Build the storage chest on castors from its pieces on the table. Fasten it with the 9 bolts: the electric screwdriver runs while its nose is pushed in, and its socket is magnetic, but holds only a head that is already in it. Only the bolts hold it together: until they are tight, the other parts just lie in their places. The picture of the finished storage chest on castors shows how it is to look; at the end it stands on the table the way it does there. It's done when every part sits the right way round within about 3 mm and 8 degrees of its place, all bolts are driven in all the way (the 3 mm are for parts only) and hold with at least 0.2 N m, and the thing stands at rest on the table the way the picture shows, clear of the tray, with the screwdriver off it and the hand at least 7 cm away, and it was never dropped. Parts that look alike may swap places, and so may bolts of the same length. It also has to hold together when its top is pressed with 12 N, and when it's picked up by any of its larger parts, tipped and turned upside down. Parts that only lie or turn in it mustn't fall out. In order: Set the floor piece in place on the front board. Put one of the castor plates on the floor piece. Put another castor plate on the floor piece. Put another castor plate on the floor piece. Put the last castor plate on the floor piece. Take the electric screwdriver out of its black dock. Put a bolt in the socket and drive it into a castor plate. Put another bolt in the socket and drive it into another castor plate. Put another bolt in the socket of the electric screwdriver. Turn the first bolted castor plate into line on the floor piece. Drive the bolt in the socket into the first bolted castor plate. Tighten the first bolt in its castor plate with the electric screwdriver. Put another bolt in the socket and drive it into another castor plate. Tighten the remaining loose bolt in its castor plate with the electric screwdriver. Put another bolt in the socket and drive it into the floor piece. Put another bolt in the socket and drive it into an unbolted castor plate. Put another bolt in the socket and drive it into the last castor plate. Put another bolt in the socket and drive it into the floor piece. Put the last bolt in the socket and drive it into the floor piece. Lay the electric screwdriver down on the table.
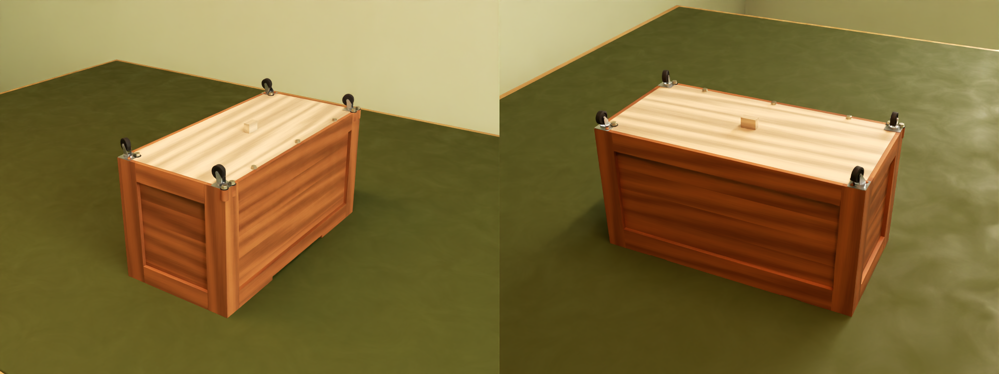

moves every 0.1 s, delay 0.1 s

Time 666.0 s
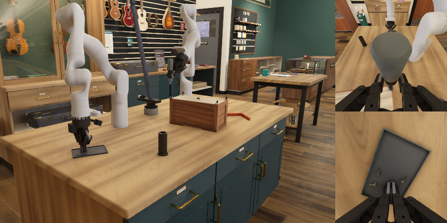C514 R406609521500600499574500432002e389465563 L504538638451565442423500564030e535436746

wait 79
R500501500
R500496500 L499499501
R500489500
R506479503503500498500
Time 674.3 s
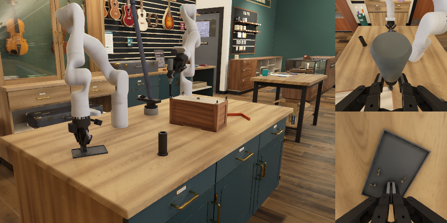C514 R407607521500600499573500432002e389464565 L504538638451565442423500564030e535436746

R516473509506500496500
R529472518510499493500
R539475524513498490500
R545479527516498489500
